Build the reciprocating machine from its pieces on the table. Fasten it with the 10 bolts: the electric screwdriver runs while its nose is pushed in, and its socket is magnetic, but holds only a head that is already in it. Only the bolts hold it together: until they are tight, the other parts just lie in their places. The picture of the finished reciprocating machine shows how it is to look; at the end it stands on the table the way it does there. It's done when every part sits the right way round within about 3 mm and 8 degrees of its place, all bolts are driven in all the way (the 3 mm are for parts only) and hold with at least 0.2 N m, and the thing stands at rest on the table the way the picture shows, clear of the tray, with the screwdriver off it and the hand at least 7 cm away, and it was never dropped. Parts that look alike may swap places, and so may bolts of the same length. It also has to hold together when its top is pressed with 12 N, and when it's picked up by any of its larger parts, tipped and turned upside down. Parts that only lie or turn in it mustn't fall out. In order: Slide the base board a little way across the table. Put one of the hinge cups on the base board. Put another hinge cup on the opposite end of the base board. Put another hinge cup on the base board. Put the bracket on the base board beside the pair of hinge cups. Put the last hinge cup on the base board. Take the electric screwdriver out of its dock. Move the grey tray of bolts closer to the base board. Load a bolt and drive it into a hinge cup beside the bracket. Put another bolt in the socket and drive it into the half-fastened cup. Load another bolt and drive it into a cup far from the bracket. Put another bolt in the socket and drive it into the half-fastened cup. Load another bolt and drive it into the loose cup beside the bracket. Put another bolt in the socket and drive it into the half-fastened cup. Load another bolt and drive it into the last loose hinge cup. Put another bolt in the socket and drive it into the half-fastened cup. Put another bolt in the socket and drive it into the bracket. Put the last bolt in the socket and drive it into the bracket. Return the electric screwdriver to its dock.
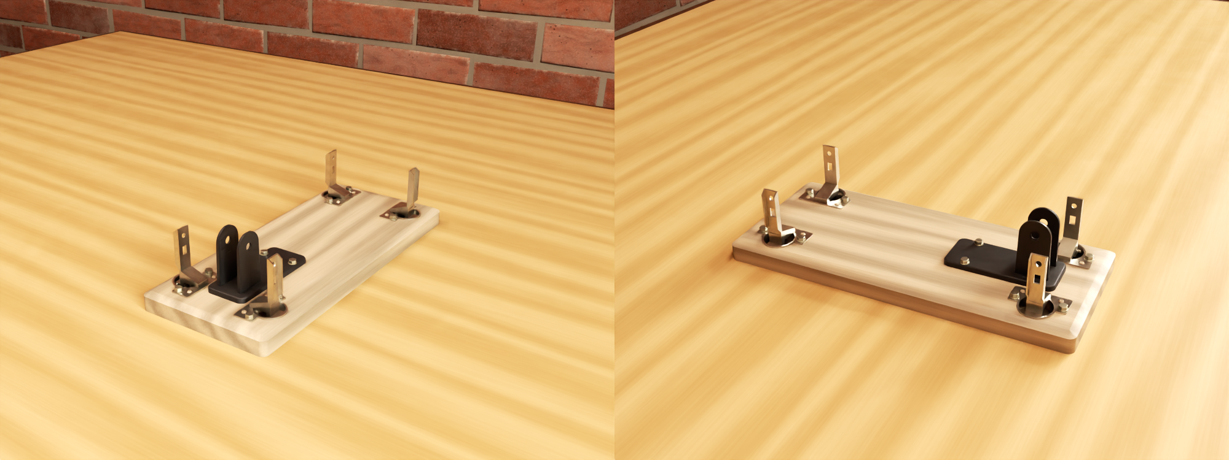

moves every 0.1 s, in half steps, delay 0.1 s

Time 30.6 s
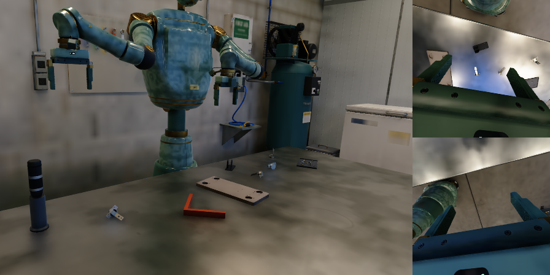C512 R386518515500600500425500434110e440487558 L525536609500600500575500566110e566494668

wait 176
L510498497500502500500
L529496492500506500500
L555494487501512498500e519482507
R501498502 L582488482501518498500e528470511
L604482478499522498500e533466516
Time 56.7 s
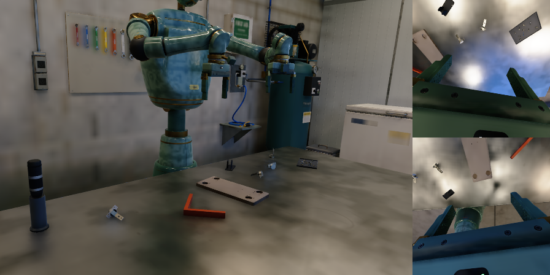C512 R510525544500600501436501423110e439479554 L585519602503600491596500529110e583475679

R500532500e499518490 L499532502e509524502
R501540502e498528486 L498542501e513532501
R498548501e499538482 L500550500e515544500
R500554500e499544482 L502552499e515550500
R500560500e501552481 L500560500e516556500
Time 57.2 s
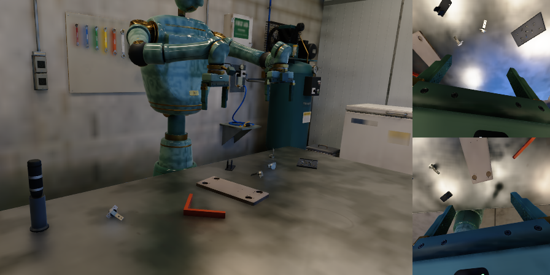C512 R509535544500600501436501423110e438485552 L585530602503600491596500529110e584482679

R500564500e500560477 L498566501e520562499
R499570502501500502500e501566473 L498570501e526570497
R498572501e501570466 L500572500e531574498
R500572500e500574461 L500572500e538576496
R500572500e498576453 L500572500e545580496
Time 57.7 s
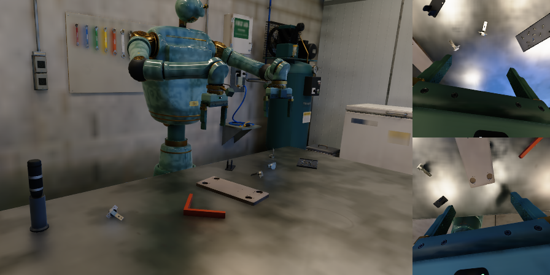C512 R510554544499600501436500423110e438500551 L585549602503600491596500529110e585498679

R501572502e500578446 L500570500e552582494
R500568500e500578438 L500568500e558582493
R500564500e499578434 L501564502e564580493
R500558500e499576428 L498558501e570578491
R501550502e500572423 L498550501e574572490
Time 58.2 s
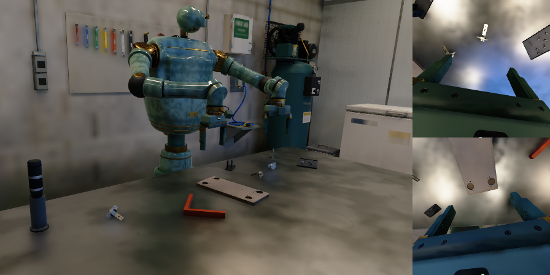C512 R509573544499600501436500423110e438515550 L585568602503600491596500529110e586515680

R501542502e501566421 L500544500e575568488
R500536500e501558421 L500536500e575560488
R500526500500500500500e501548425 L498526501e574550488
R501518502e502538429 L498516501e570538489
Re501524435 Le563526489
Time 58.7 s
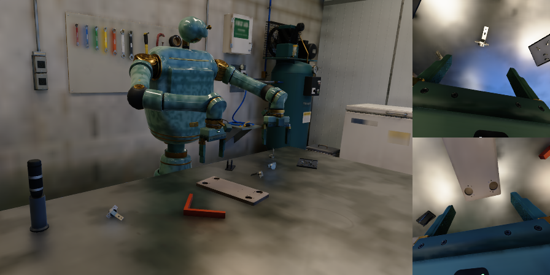C512 R509585544500600501436500424110e438525546 L585580602503600491596500529110e589525680

R498500501500500500500e502514446 Le554516492
Re503512449 Le549514491
Re503518451 Le549518491
Re503516456 Le544516492
Re503508466 Le533508493
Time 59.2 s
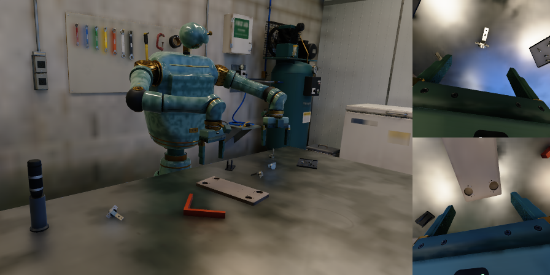C512 R509586545500600501436501423110e437527542 L585581602503600491596500529110e593527679

hold
hold
hold
hold
hold
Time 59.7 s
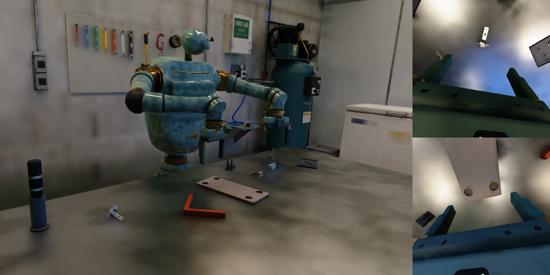C512 R509585544500600501436500423110e438528539 L585580602503600491596500529110e596528679

hold
hold
hold
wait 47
R500498500500500500477 L500500500500500500464
R501504502 L501504502
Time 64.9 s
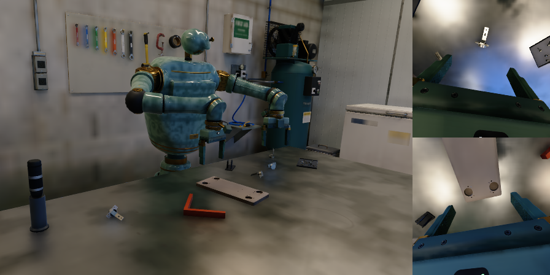C512 R509586544500600501436500423110e438528539 L585581602503600491596500529110e596528678

R501514502500500500465 L499512502500500500460
R500528500 L500526500500500500463
R500542500 L502540499
R500552500 L500548500
R500552500 L499548498
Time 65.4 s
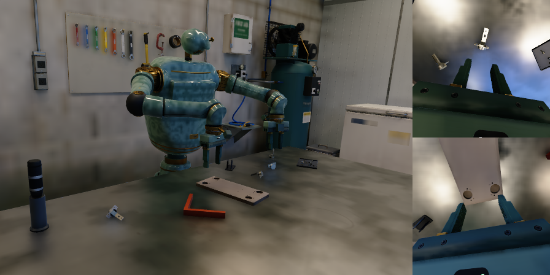C512 R510592544500600501436500424064e438531540 L586586602502600491596500529039e595531679

R501542502 L499540498
R499528502 L500528500
R498514501 L501514502
hold
R500500500
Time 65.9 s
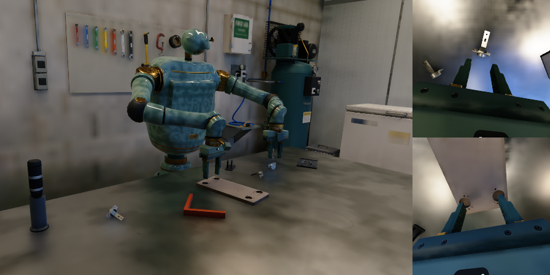C512 R510602544500600501436500423064e438537542 L586596602503600491596500529039e593536678

hold
hold
hold
hold
L500500500
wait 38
R501502502
R501506502
R499508502
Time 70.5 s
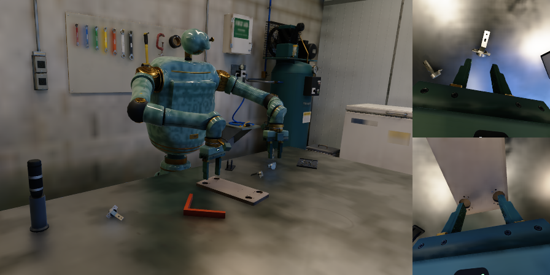C512 R510603545500600501436500423064e439537542 L586596602503600491596500529039e593536678

R498508501
R498510501
R499510502
R499510502
R499510502
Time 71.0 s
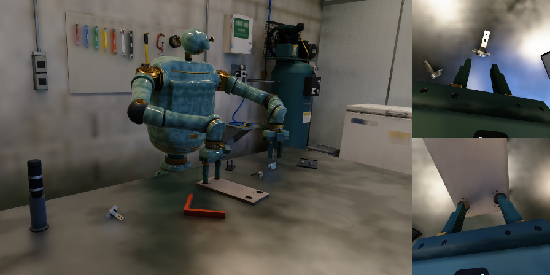C512 R510605545500600501436500424064e439538542 L586596602503600491596500529039e593536678

R501508502
R501506502
R498504501
R498502501
hold
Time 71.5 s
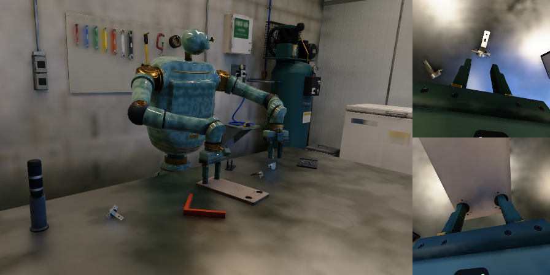C512 R510608545500600501436500424064e439540543 L586596602503600491596500529039e593536678

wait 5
R495500503
R489500507
R485500512
R478500518
R471500522
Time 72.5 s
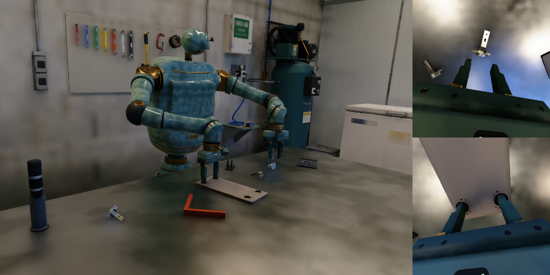C512 R507608547500600500436500423065e437540543 L586596602503600491596500529039e593536678

R466500526
R464500528
R465498530
R467498530
R467500530
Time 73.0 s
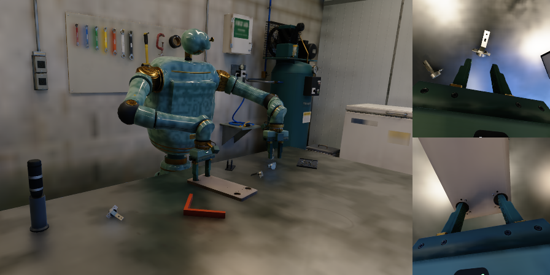C512 R499607553500600501436500424064e429539542 L586596602503600491596500529039e593536678

R467500530
R468500527
R475500523
R482500517
R487500514
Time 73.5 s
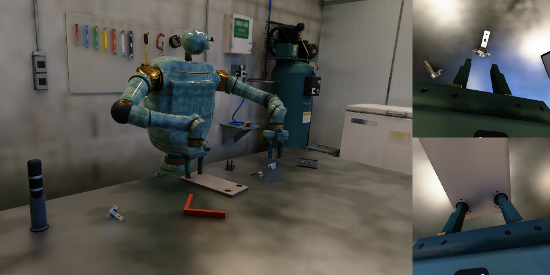C512 R491608560500600500436500423065e423539543 L586596602503600491596500529039e593536678

R492500508
R497498503
R498492501
R499480498
R502466499
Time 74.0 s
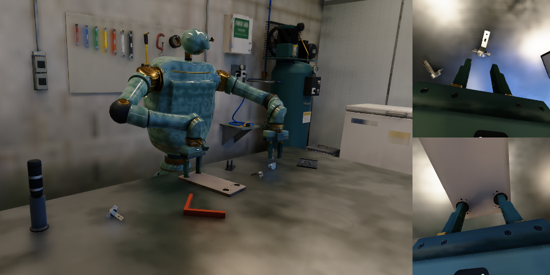C512 R490607561500600501436500423064e422539543 L586596602503600491596500529039e593536678

R502448499
R500440500
R498448501
R498466501
R500484500
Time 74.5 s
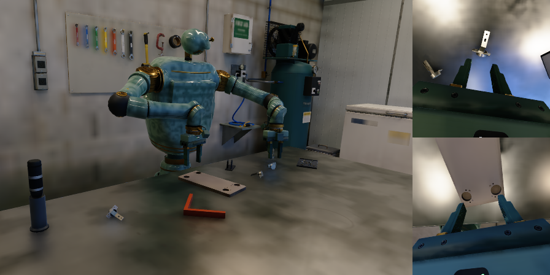C512 R490594561500600501436500424064e421532540 L586596602503600491596500529039e593536678

hold
hold
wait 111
L499502502
L497508503500502500500
L497518503
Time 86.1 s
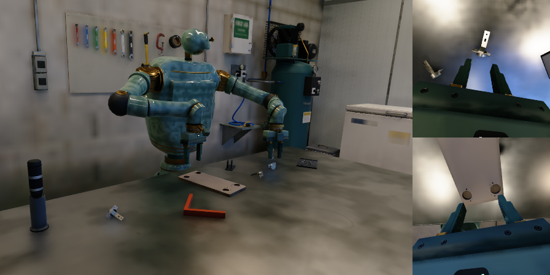C512 R490593561500600501436500423064e421531540 L586596602503600491596500529039e593536678

L499528502498502499500
L500536500
L501536498
L499532498
L499526498
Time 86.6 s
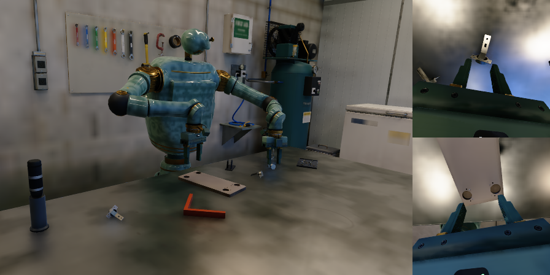C512 R490593561500600501436500423064e421531540 L586604602503599490596500527039e592541679

L500518500500500500500
L499510502
hold
hold
L500500500500500500462
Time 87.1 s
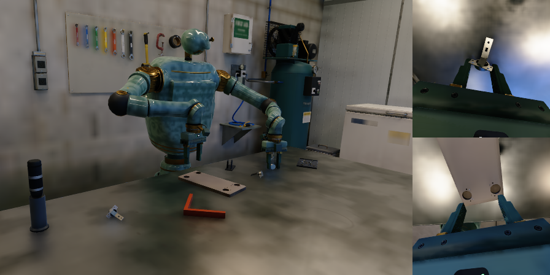C512 R490593561500600501436500423064e421531540 L585609602503600490596500527039e591543678

hold
hold
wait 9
R501498502500496500497
R503494503499486498507
R510490506499474498497 L500496500
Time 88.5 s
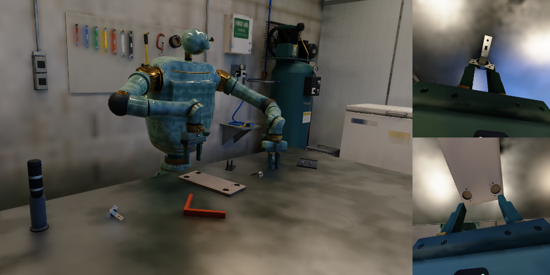C512 R490593561500600501437500423061e422531540 L586609602503600491596500527024e591543678

R517486508499458496500 L498488501
R523482510497440495495 L498478501
R526478514495424491500 L494464500499496504500
R529476515495416491500 L487456497498490509500
R529476515494414491500 L475454490496480518500
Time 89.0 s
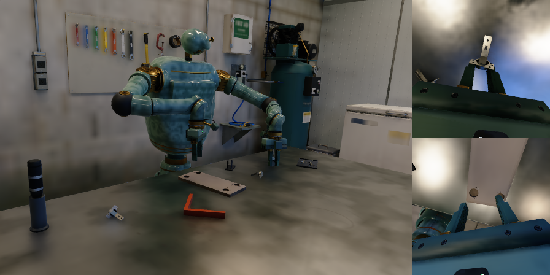C512 R495588563505600500479501402055e425531540 L585604601502599490596501528024e592541679

R531476516492414492495 L462458483493468529500
R532476518489414490500e523512502 L449466479494456541500
R532476518487414491497 L439472475495450549500
R531476516485414492500 L436472472498448552500
R531474516485414492497 L435474474502448555500
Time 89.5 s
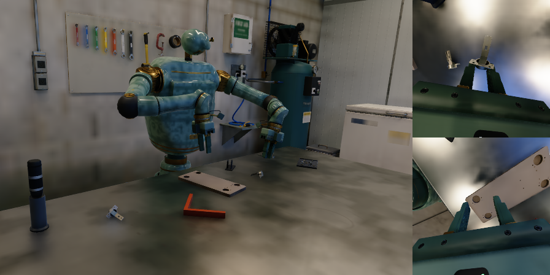C512 R504582568514599499558491419047e431533540 L573594596477596482576530557024e593539679

R531474516483416492500 L435474474507450558500
R532476518483416492497 L437472474510452559500
R531476516481414493500e525514508 L437472474514456560500
R529476517479414491497 L437472474519460563500
R529476517477416492500 L439472473524462564500
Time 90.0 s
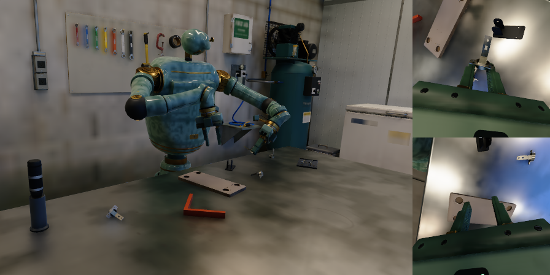C512 R513575573523597498597477489041e438535541 L556587589441575470519550585024e591543678

R529476515475416492497 L441472474525466562500
R531476514475418492500 L448476477523474554500
R533474516473418493500e527512509 L460480482521480546500
R531474516471418493500 L472484489515488533500
R532476518471418491495 L484490494510492520500
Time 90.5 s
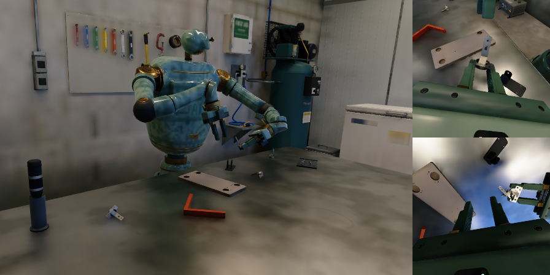C512 R523568578532595497566479572035e447537543 L541580582417542462470523592024e586550675

R532476518469418492500 L493494496
R529478517469422494500e528512511 L498498499501500502500
R525480514471430493500
R520482511476442494500
R515486508482460496500
